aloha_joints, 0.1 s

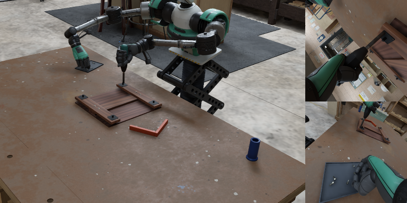R joints 91 46 -82 56 122 -80 -68, 593 -269 760, -23 4 -97, 23 97 -1, 0, tips 17 37 107, 18 58 108, 6 44 74, -10 40 66, -21 39 60. L joints 108 38 -104 116 7 -76 2, 637 101 931, 80 59 -10, -56 80 22, 0, tips 36 -65 102, 20 -36 73, 5 -34 72, -9 -29 70, -21 -28 68. Torso joints 143. Base. Camera 1787 1589 1714, -60 -65 -47, -75 66 5
[1.892, 0.655, -1.809, 2.024, 0.125, -1.328, 0.043, 0.00, 0.036, -0.065, 0.102, 0.020, -0.036, 0.073, 0.005, -0.034, 0.072, -0.009, -0.029, 0.070, -0.021, -0.028, 0.068, 1.583, 0.799, -1.436, 0.978, 2.129, -1.398, -1.191, 0.00, 0.017, 0.037, 0.107, 0.018, 0.058, 0.108, 0.006, 0.044, 0.074, -0.010, 0.040, 0.066, -0.021, 0.039, 0.060, 0.143, 0.000, 0.000, 0.000]

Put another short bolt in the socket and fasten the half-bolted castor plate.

[1.886, 0.657, -1.817, 2.025, 0.115, -1.320, 0.047, 0.00, 0.033, -0.074, 0.097, 0.022, -0.044, 0.052, 0.005, -0.043, 0.051, -0.011, -0.039, 0.046, -0.022, -0.040, 0.046, 1.576, 0.792, -1.435, 0.964, 2.128, -1.397, -1.200, 0.00, 0.017, 0.037, 0.107, 0.018, 0.058, 0.108, 0.006, 0.044, 0.075, -0.010, 0.040, 0.065, -0.021, 0.039, 0.060, 0.143, 0.000, 0.000, 0.000]
